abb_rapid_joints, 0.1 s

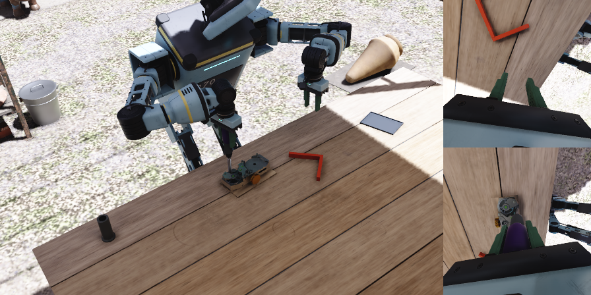R joints 122 43 -81 118 -85 99 155, 443 -175 180, 0 -1 -100, -98 -18 0, 36. L joints 119 45 -78 112 94 -100 -13, 472 198 182, 0 0 -100, -99 -16 0, 39. Torso joints 360. Base. Camera 1669 -934 1288, -68 40 -62, 56 82 -8
T_ROB_R: MoveAbsJ [121.8,43.3,-81.3,117.7,-84.8,98.5,154.6], vmax, fine, tool0;
T_ROB_R: g_MoveTo 36.4;
T_ROB_L: MoveAbsJ [119.3,44.8,-78.1,112.0,93.7,-100.5,-13.2], vmax, fine, tool0;
T_ROB_L: g_MoveTo 39.2;
Set_torso [360.0];
Set_base [0.0,0.0,0.0];

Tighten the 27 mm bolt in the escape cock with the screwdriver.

T_ROB_R: MoveAbsJ [121.2,43.3,-81.6,117.6,-85.2,98.0,154.9], vmax, fine, tool0;
T_ROB_R: g_MoveTo 26.5;
T_ROB_L: MoveAbsJ [119.3,44.8,-78.1,111.9,93.6,-100.5,-13.3], vmax, fine, tool0;
